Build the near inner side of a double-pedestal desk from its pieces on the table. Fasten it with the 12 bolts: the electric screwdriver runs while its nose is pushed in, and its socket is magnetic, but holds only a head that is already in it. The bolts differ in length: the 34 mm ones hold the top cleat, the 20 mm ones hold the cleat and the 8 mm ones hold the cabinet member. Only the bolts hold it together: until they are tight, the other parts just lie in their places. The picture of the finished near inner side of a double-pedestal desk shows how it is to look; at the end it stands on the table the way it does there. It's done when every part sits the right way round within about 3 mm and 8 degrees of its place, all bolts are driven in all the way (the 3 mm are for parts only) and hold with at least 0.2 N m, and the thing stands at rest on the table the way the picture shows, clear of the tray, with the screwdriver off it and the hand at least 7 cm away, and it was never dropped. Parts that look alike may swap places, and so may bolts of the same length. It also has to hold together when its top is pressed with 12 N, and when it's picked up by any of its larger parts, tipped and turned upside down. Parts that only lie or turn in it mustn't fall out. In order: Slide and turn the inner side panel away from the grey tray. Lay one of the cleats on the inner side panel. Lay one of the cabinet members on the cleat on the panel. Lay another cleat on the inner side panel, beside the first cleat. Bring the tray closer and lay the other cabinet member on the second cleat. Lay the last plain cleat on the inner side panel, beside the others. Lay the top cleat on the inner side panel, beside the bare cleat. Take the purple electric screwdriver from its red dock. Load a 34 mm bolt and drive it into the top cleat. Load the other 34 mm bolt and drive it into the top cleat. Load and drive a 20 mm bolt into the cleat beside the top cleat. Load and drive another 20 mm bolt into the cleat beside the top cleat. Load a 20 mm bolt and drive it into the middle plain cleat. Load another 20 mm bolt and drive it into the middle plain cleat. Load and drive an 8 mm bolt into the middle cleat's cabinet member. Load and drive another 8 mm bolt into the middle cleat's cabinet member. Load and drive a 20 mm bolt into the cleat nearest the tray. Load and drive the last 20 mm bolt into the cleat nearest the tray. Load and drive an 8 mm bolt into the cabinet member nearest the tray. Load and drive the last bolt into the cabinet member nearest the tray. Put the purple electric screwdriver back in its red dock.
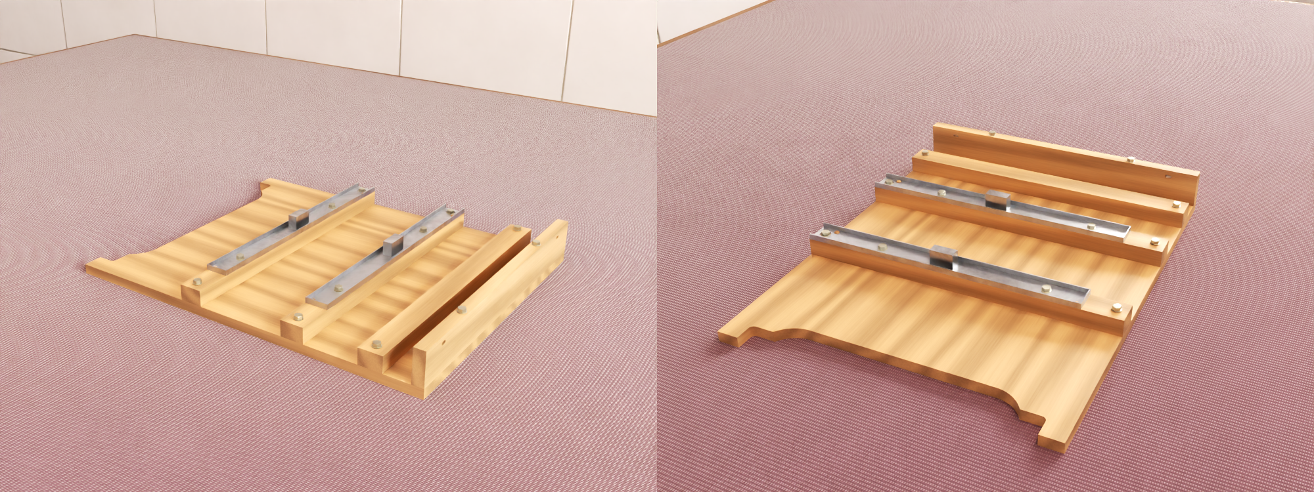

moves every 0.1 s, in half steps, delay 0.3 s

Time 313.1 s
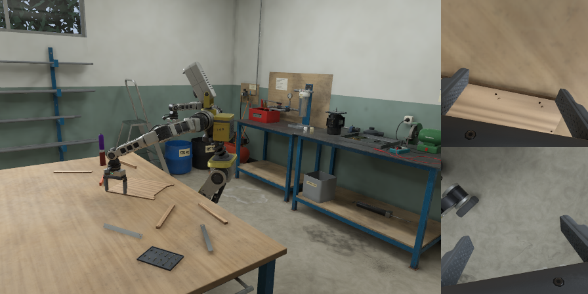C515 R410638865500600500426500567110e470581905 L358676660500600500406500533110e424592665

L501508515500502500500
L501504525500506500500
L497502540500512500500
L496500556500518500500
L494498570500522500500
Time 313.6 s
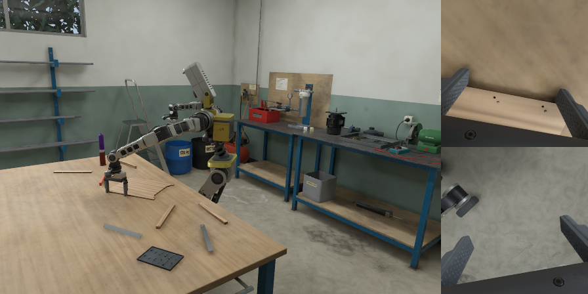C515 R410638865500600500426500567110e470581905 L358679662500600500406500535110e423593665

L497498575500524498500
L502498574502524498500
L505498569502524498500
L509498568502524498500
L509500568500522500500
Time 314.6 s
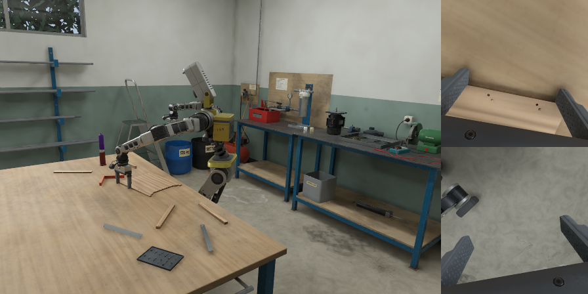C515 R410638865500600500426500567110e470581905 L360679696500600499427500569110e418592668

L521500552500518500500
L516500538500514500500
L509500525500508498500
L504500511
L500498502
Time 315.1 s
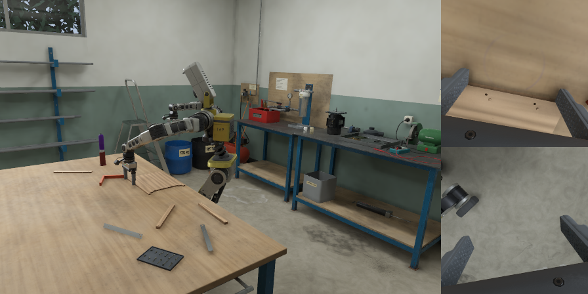C515 R410638865500600500426500567110e470581905 L364679709499600499440500580110e416591670

L497496497
hold
L497496497
hold
hold
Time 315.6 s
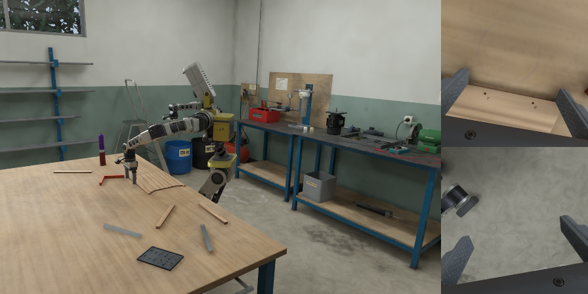C515 R410638865500600500426500567110e470581905 L364678711501600500442500581110e415591671

hold
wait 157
L500496500
L500490498
L500478498
L500466500
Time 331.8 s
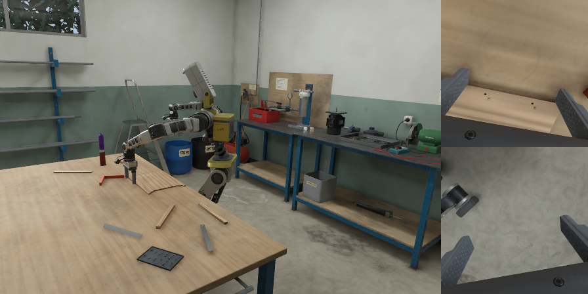C515 R410638865500600500426500567110e470581905 L364677711501600500441501581110e415591671

L502456509
L506450518
L516448530
L525450543
L532456556e495482505
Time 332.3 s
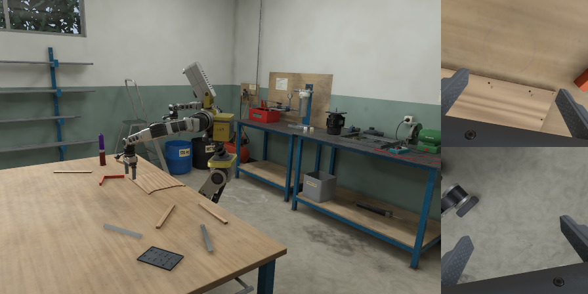C515 R410638865500600500426500567110e470581905 L365668712500600500441500581110e417589669

L538462566
L540466570
L540468568
L535468561
L531472552
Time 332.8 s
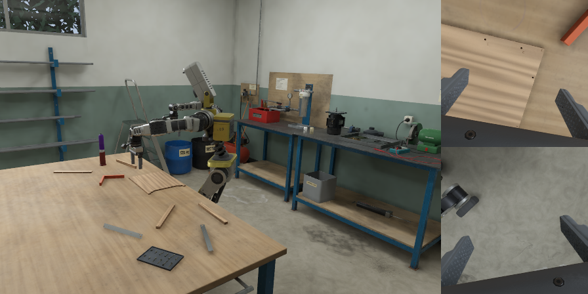C515 R410638865500600500426500567110e470581905 L373656727500600499441501581110e415585671

L522480538e486486517
L512488527
L507494514
L503496505
hold
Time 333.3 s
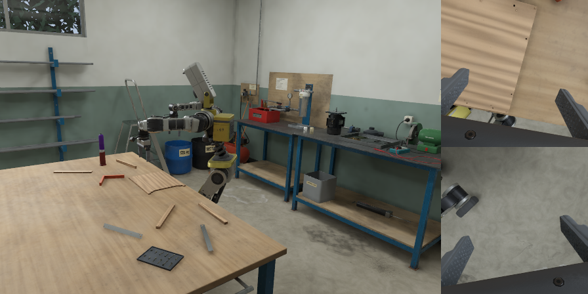C515 R410638865500600500426500567110e470582905 L380650739500600499441501581110e411582675

hold
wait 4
B500500502
R497500497 L501500496 B500500508
R490500490500496500500 L505500487500498500500 B500500518
R480500479500492500500 L510500474500494500500 B500500529
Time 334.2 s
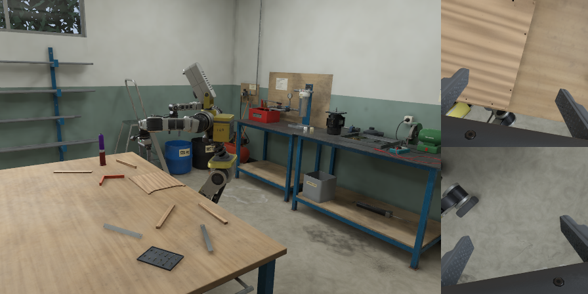C515 R410638865500600500426500567110e470582905 L381650740501600500441501581110e411582676

R475500474500492500500 L514500466500490500500 B500500540
R474500472500492500500 L514502464500490500500 B500500549
R476500470500490500500 L516502467500492500500 B500500558
R478498470500492500500 L517500471500492500500 B500500565
R483498474500492500500 L518500473500492500500 B500500571
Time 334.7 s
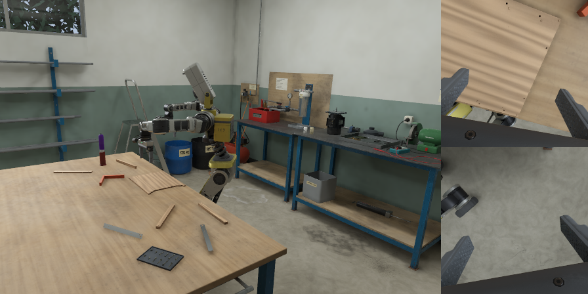C515 R400638854500600500418500557110e455582901 L386650727501600500432501573110e423583666

R487500477500494502500 L517500479500494500500 B500500575
R490500479500494502500 L514500485500494500500 B500500579
R493500484 L511500488 B500500581
R496500489500498500500 L508500492500498500500 B500500581
B500500579
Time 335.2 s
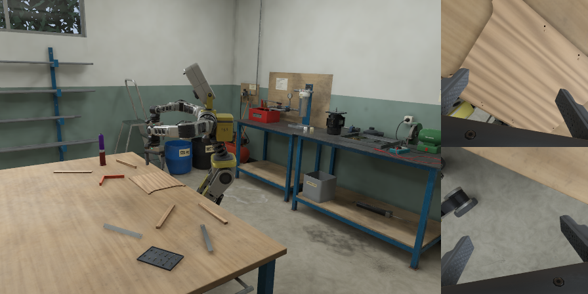C515 R379638818500600500403500525110e413581877 L410650694500600500411500545110e470585648

R502500502 L498498502 B500500576
R502500509 L493500505 B500500572
R501500515500502500500 L488500506500502500500 B500500566
R500500518500504500500 L484500509500506500500 B500500558
R499500524500506500500 L479500510500506500500 B500500550
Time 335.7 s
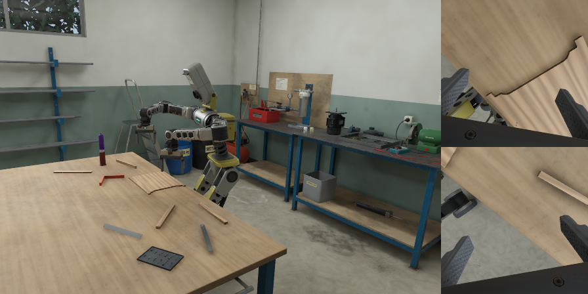C515 R372638785500600500400500497110e391581854 L437650674500600500402500519110e503585647

R498500528500508500500 L475500511500506500500 B500500541
R497500532500508500500 L471500512500508500500 B500500531
R498500536500508500500 L466500513500510500500 B500500520
R497500540500510500500 L464500513500510500500 B500500510
R498500538500510500500 L464498513500508500500
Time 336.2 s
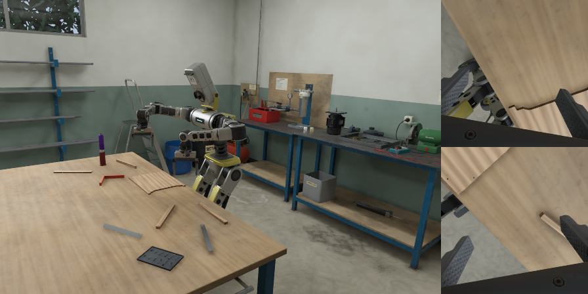C515 R372638765500600501402500481110e378582837 L455650667500600500400500502110e524584651

R497500532500508500500 L469498511498508500500
R499500522500506500500 L480500508
R499500512 L489502504500502500500
hold
L500500500
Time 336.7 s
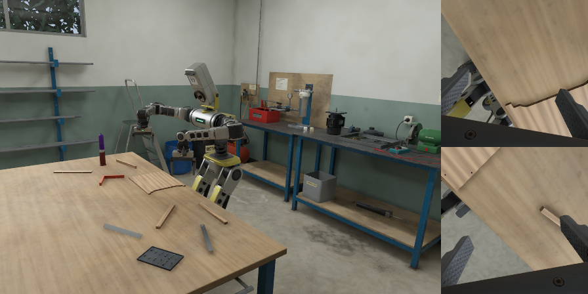C515 R372638771500600500401500486110e380583843 L449650669500600500400500507110e517583651

hold
hold
hold
hold
hold
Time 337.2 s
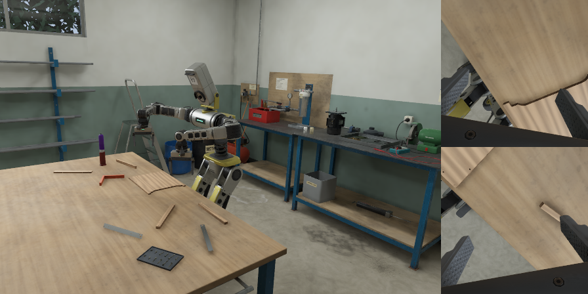C515 R372638772500600500401500487110e380583844 L448650669500600500400500507110e517583650

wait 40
L500500500500500500497
L505502495500498500500
L511504486500496500492
L520506474500492500500
L525510461500488500488
L537514447500484500500
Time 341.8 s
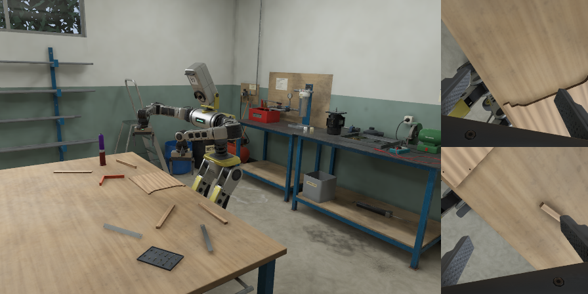C515 R372638772500600500401500486110e380583844 L449650668500600500400500506099e518583651

L547518435500480500487
L554518426500478500500
L556520422500476500488
L556520422500476500500
L556518422500476500490
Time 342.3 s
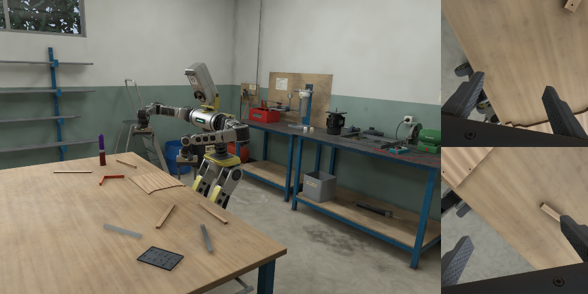C515 R372638772500600500401500486110e380583844 L460654653500600500400500490074e531586652

L556518424498476500500
L556518424498476500495
L554518424500476500500
L554518426500476500500
L551516429498478500500
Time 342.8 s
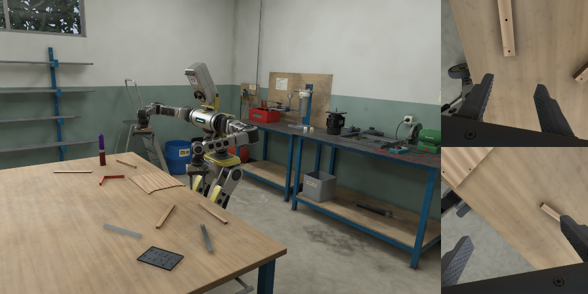C515 R372638772500600500401500487110e380583844 L475659633500600500405500468047e541589656

L548516431498478500500
L542514440500480500500
L535512453500484500503
L526508467500490500500
L519506478498494500495
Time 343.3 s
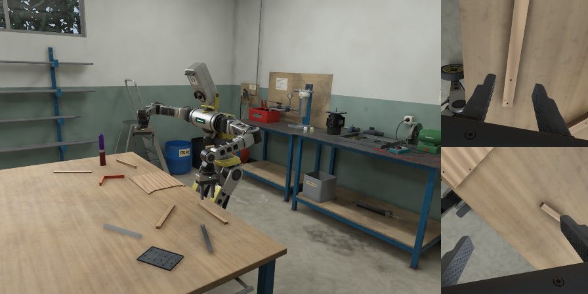C515 R372638772500600500401500487110e380583844 L488663614500600501414500450047e543590657

L511504488498496500500
hold
hold
hold
hold
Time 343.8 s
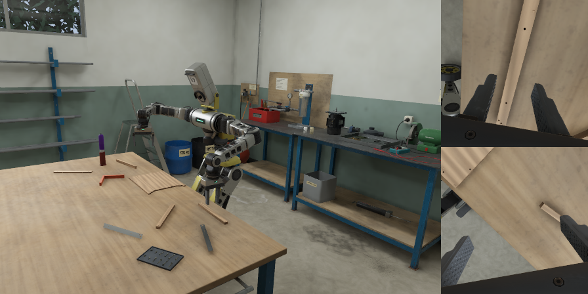C515 R372638772500600500401500487110e380583844 L492665609500600500417500444045e543590657

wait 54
L500502500500500500497e495492497
L500508500
L500518498500500500489
L500532498
L498540500500500500497
L500542500
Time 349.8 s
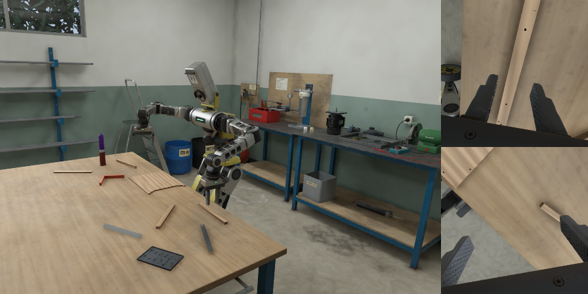C515 R372638772500600500401500486110e380582844 L493667609500600500417500444034e542590656

L502538498
L500530498
L500522500
L502514500
L502508500
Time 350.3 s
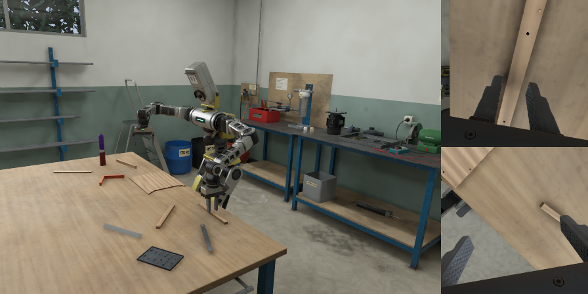C515 R372638772500600500401500486110e380582844 L493676608500600500417500444031e539591655

L500504500
hold
hold
hold
hold
